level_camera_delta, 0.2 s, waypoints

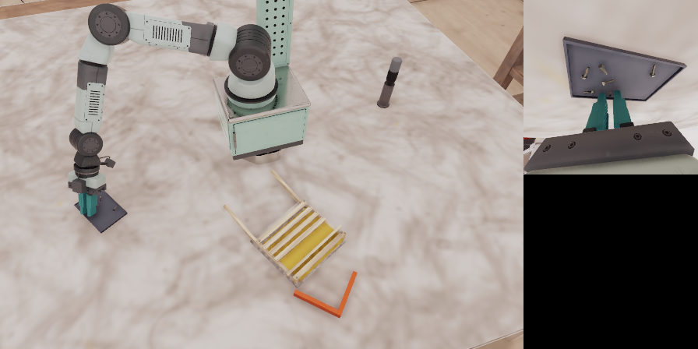R -529 989 647, -15 87 -47, 95 0 -30, 14. Camera 1010, 0 78 62, 100 0 0

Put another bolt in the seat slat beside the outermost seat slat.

R500500500500499500491
